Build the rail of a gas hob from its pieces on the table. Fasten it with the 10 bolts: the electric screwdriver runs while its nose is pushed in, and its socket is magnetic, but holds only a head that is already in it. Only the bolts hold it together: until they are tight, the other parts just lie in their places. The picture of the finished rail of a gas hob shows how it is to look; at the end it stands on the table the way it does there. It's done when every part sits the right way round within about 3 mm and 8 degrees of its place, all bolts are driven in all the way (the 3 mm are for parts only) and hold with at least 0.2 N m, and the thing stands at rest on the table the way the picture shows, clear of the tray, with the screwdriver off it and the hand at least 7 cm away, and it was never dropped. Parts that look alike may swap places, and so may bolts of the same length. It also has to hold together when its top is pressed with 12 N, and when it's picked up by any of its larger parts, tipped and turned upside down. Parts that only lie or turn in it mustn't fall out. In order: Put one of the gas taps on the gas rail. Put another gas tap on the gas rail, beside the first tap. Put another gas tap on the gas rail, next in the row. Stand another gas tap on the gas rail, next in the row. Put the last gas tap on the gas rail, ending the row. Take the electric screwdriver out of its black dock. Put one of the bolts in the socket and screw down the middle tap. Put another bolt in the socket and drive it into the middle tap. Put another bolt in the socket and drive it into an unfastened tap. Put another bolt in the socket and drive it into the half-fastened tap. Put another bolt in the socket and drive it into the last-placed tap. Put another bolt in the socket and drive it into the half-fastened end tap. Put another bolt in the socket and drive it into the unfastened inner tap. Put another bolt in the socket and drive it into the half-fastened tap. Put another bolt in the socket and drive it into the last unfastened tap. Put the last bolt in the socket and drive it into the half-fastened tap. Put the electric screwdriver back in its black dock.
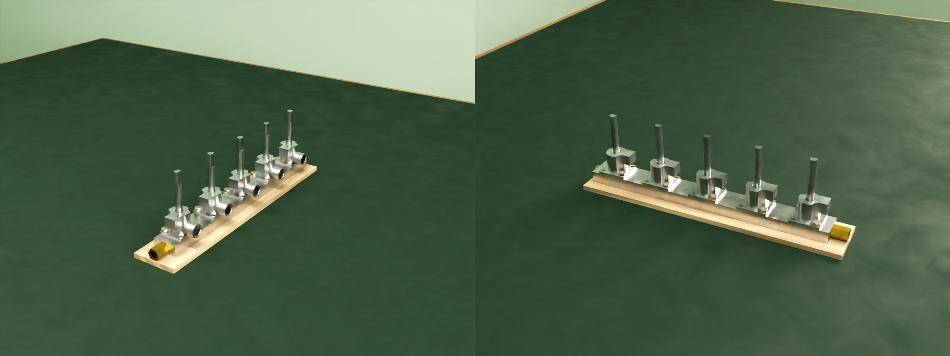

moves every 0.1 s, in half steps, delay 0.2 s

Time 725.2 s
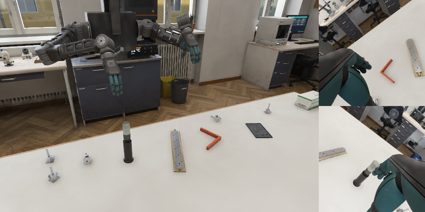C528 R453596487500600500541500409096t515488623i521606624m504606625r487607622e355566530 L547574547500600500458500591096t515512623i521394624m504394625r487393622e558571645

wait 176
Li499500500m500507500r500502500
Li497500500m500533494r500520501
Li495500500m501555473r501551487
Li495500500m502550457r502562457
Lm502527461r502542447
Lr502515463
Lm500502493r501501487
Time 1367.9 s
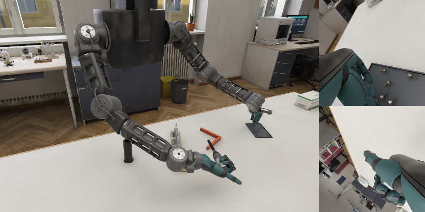C528 R577625395586450510550586490000t565595580i522534567m505531561r489532566e451598440 L650664512500600500438500422001t517465606i518441608m507456574r490460566e580601563

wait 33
L502502499
L508504493500496500500
L513508486500494500500
L517514481500492500500
L518520483500492500500
L511522491500494500500
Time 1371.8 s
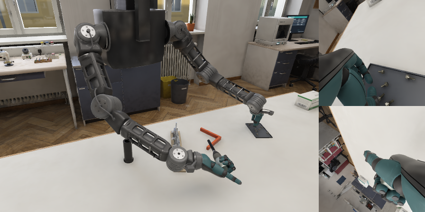C528 R577625395586450510550586490000t565595580i522533567m505531561r489532566e451598440 L652666510500600500440500420001t517465606i518441608m507456574r490460566e580601558

L503522498
L501516502
L500510500
L500506500
hold
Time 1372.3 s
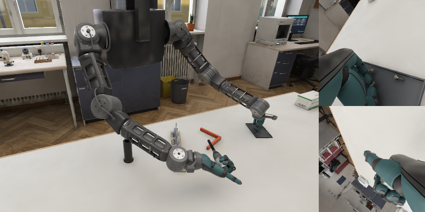C528 R577625395586450510550586490000t565595580i522533567m505531561r489532566e451598440 L654671509500600501443500418001t517465606i519442607m507456574r490460566e580601553

Lt500495500i500503501
hold
Li500504501
Lt500497501i500504501
Lt500502500i500500501
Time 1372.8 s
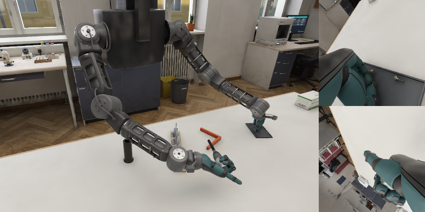C528 R577625395586450510550586490000t565595580i522533567m505531561r489532566e451598440 L655671509500600501443501418000t518461606i519445607m507457574r490460566e580601553

Lt501495496i501506496m500500499r500500499
Lt502488491i503512492m500500497r500500497
Lt502483489i503515490
Li503514491m500500497r500500497
Lt502486492i503513493m500500497r500500497
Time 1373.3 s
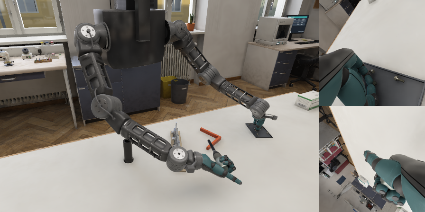C528 R577625395586450510550586490000t565595580i522533567m505531561r489532566e451598440 L655671509500600501443501418000t518460605i519446606m507456572r490460564e580601553

L497500499t501491496i502510495m500500497
L497494499t501495499i501507497m500500497r500500497
L497488499500500500500t501498500i501504498m500500497
L499478498t500499499i500502498m500500497r500499498
L501468497m500499498
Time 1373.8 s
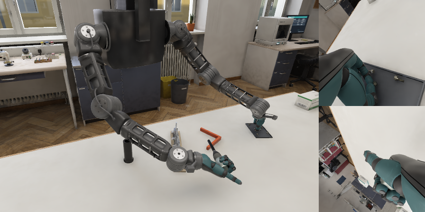C528 R577625395586450510550586490000t565595580i522533567m505531561r489532566e451598440 L654669508500600500443500418000t518459605i519447608m507456567r490460559e580601554

L503466498i501503498m500499498r500499499
L502478499t500498500r500499499
hold
L500500500t500499500m500500501
Li500502499r500500501
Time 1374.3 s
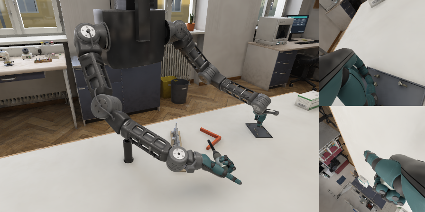C528 R577625395586450510550586490000t565595580i522533567m505531561r489532566e451598440 L654663508500600500443500418000t518460605i519447607m507455564r490458558e581600556

Lm500501502
Lr500500502
Lt500499500m499500502
Lr500501501
hold
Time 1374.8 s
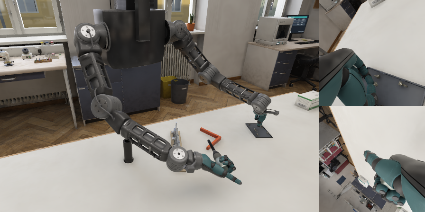C528 R577625395586450510550586490000t565595580i522533567m505531561r489532566e451598440 L654663508500600500443500418000t518460606i519447608m507456566r490458559e581600556

Lm500500501
Lr500500501
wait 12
L496498498500502500500
L488496495497504499500
L477496488496506498500
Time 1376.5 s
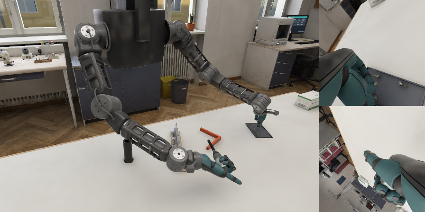C528 R577625395586450510550586490000t565595580i522533567m505531561r489532566e451598440 L654663508500600500443500418000t518460606i519446608m506456568r490459560e581600556

L467496482496510498500e491506524
L455494470494514497500
L445490465491518496500
L430488459488522495500
L419486456487524494500
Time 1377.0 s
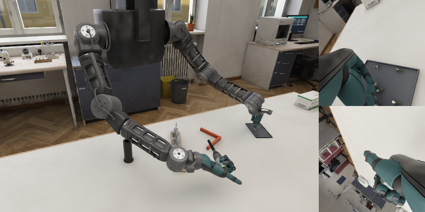C528 R577625395586450510550586490000t565595580i522533567m505531561r489532566e451598440 L642661501503600494433497426000t518460606i519446608m506456568r490459560e578603562

L414484455487526494500e475512537
L412480452487528494500
L413480449486528492500
L412484444484528493500e479508516
L411484445485528495500
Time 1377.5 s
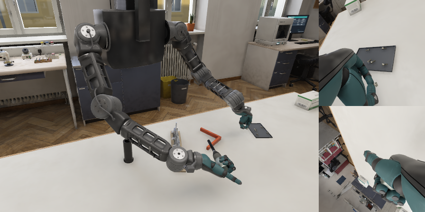C528 R577625395586450510550586490000t565595580i522533567m505531561r489532566e451598440 L619656487507598480416495446000t518460606i519446608m506456568r490459560e571606571

L412482452487528494500
L410480453486528492500e483508510
L408480454486528492500
L411480450484528493500
L416482447485528495500e487508494
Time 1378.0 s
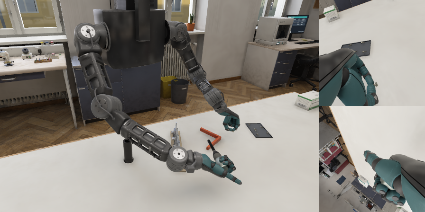C528 R577625395586450510550586490000t565595580i522533567m505531561r489532566e451598440 L595651473507594466405496470000t518460606i519446608m506456568r490459560e566608574

L418484446487528494500
L419484443486528492500
L423484443487526494500e487510477
L433486444488522495500
L447488448490518494500
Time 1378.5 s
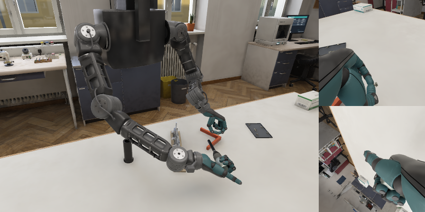C528 R577625395586450510550586490000t565595580i522533567m505531561r489532566e451598440 L574647460503589455400499493000t518460606i519446608m506456568r490459560e562611570

L455492454491516496500e494506473
L466492464494512497500
L477492472496508498500
L486494480497506499500
L495498487
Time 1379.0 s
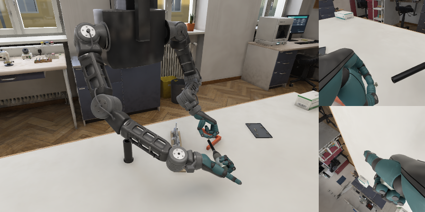C528 R577625395586450510550586490000t565595580i522533567m505531561r489532566e451598441 L563644447500586448400503506000t518460606i519446608m506456568r490459560e559613563

hold
L502498496
hold
L500500500
hold
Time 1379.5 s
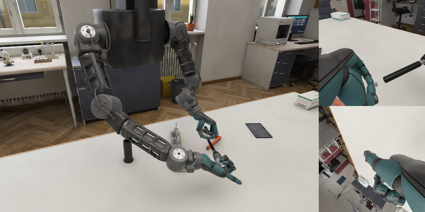C528 R577625395586450510550586490000t565595580i522533567m505531561r489532566e451598441 L562644446499585448400503507000t518460606i519446608m506456568r490459560e559613562

hold
hold
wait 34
L501498497499500505500
L501498497497500511500
L501498497497502518500
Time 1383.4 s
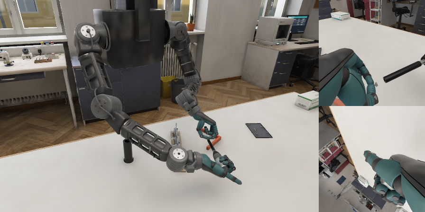C528 R577625395586450510550586490000t565595580i522533567m505531561r489532566e451598441 L562643446497585447400501507000t518460606i519446608m506456568r490459560e559613562

L500496500495504528500
L502494499493504532500
L501494497493504532500e515492514
L500496496495504531500
L502494496495504528500
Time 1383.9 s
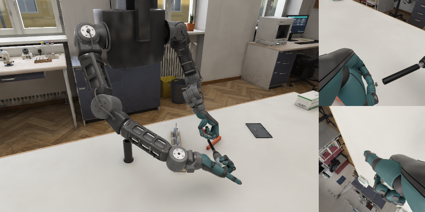C528 R577625395586450510550586490000t565595580i522533567m505531561r489532566e451598441 L561643446476579444403478510000t518460606i519446608m506456568r490459560e561612565

L502494496495504519500
L501498495497502511500
L500502493
L499502494
hold
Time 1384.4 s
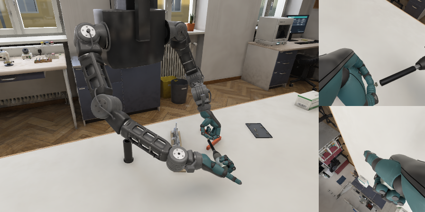C528 R577625395586450510550586490000t565595580i522533567m505531561r489532566e451598441 L561642444463573443408464513000t518460606i519446608m506456568r490459560e562611566

L500500500
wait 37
Lt501498500i501504498
L499500498500500496500i501504497m500500499r500500499
L499500498500500493500m500500498r500499498
L499498498500498488500
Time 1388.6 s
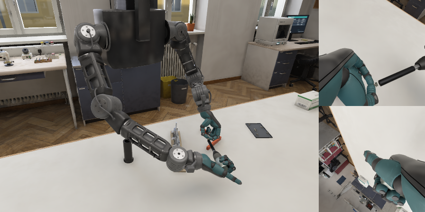C528 R577625395586450510550586490000t565595580i522533567m505531561r489532566e451598441 L561642444464573443407465513000t518460606i519447608m506456568r490459560e562611565

L498498497500498488500m500500498r500499498
L497498495501498490500
L499498494500500493500
hold
L503500498t500498499
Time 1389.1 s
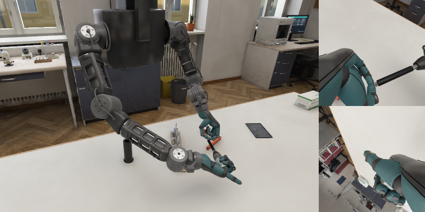C528 R577625395586450510550586490000t565595580i522533567m505531561r489532566e451598441 L561641443471577443404473512000t518460606i519447608m506456565r490457558e561612564

L503502498
L502504499
L501504497
L501504497
L501504497504498500500
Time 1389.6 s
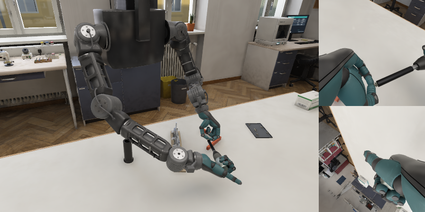C528 R577625395586450510550586490000t565595580i522533567m505531561r489532566e451598440 L561642442471577443404474512000t518460606i519447608m506456565r490457558e561612564

L502502499512496500500
L499498498520494502500
L498494497524494502500
L498494497527494503500
L499494498524496505500
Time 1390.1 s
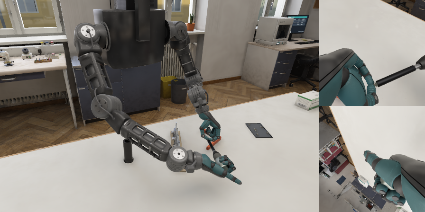C528 R577625395586450510550586490000t565595580i522533567m505531561r489532566e451598441 L561642443473583452404472505000t518460606i519447608m506456565r490457558e560613557

L500496500512500514500e508496477
L503498501503502521500
L504500500500502523500
L502500499499502519500
L502500499499502510500t500497499
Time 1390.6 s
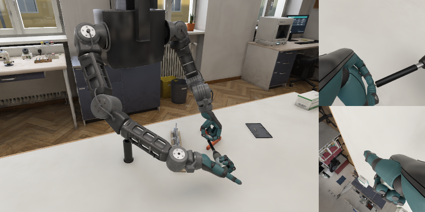C528 R577625395586450510550586490000t565595580i522533567m505531561r489532566e451598440 L561641443460583460410457502000t518460606i519447607m506456565r490457558e561613551

hold
hold
hold
hold
hold
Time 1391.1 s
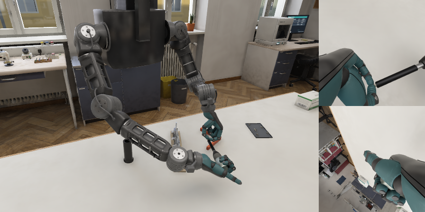C528 R577625395586450510550586490000t565595580i522533567m505531561r489532566e451598440 L561641443457581460411454502000t518460607i519447607m506456565r490457558e561613552

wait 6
Lt500496498
L500498500
L499500498
L500500500t500497498i500503498
Lt500498499i500503499
L500500500i500502499m500500501r500501501
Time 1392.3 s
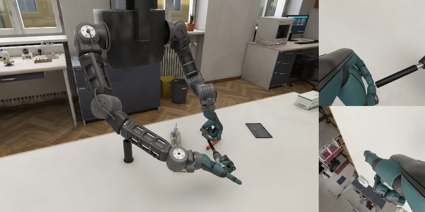C528 R577625395586450510550586490000t565595580i522533567m505531561r489532566e451598440 L561641443457581460411455502000t518460607i519447607m506456565r490457558e561613552

L500500504m500500502r500501502
L499502510t500498499i500501499m500500503
L499502519m500500503r500501502
L499502526t500499499m500500503r500501502
L501502525t500499499i500501500
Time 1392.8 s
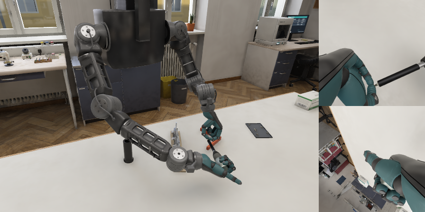C528 R577625395586450510550586490000t565595580i522533567m505531561r489532566e451598440 L561642445457581460411455502000t518460606i519447607m506456567r490459560e561613554

L501504518m500500502r500500502
L501502509
L499500494
L499498491
hold
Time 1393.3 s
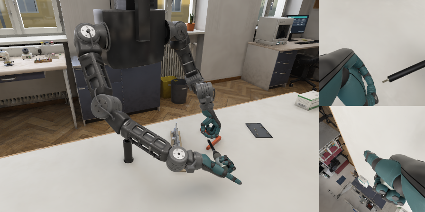C528 R577625395586450510550586490000t565595580i522533567m505531561r489532566e451598440 L561642448457581460411454502000t518460606i519447607m506456570r490459562e561613557

L503500501
Lm500500501
hold
hold
Lr500500501
hold
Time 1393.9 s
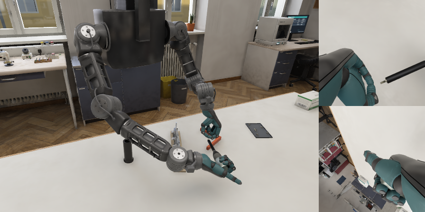C528 R577625395586450510550586490000t565595580i522533567m505531561r489532566e451598440 L561642448457581460411454502000t518460606i519447607m506457571r490459563e561613557

hold
hold
hold
hold
hold
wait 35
